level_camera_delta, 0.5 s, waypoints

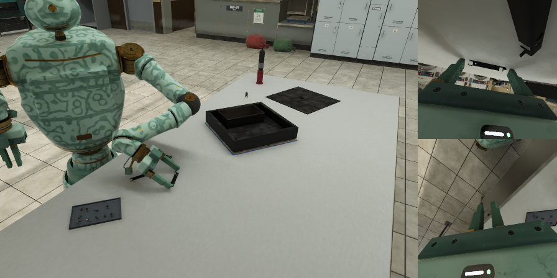R -614 520 751, 0 100 0, 93 0 37, 16. L -131 632 830, 78 62 -13, 16 0 99, 96. Base. Camera 1407, 0 50 87, 100 0 0

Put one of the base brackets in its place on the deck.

R500500500500500500500 L489482503501500502460 B500500500
